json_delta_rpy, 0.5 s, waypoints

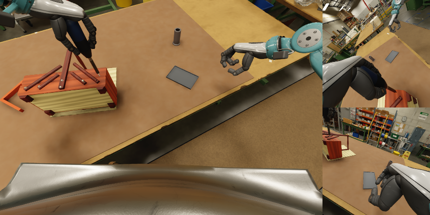R 498 -232 952, -19 37 -91, 87 48 1, 5, tips 18 33 106, 18 62 108, 6 43 74. L 466 225 1078, -2 -2 -100, -71 70 0, 28, tips 15 -18 124, 23 -61 125, 6 -61 125. Base. Camera 129 1 1352, 46 1 -89, 2 -100 0

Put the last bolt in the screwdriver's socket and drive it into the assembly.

{"right": {"position": {"x": -9.4, "y": -35.8, "z": 15.3}, "rotation": {"roll": -14.0, "pitch": -6.6, "yaw": 6.4}, "thumb": {"thumb_x": 0.0, "thumb_y": 0.7, "thumb_z": 0.1}, "index": {"index_x": 0.0, "index_y": -0.3, "index_z": -0.2}, "middle": {"middle_x": -0.2, "middle_y": 0.5, "middle_z": -0.1}}, "left": {"position": {"x": -6.1, "y": 16.0, "z": -7.1}, "rotation": {"roll": 0.0, "pitch": -0.2, "yaw": -1.7}, "grip": 0.13, "thumb": {"thumb_x": 0.8, "thumb_y": -14.2, "thumb_z": -1.9}, "index": {"index_x": -0.9, "index_y": 6.1, "index_z": -2.0}, "middle": {"middle_x": -0.5, "middle_y": 8.9, "middle_z": -3.9}}, "base": {"forward": 0.0, "left": -0.2, "turn_left": 0.0}}
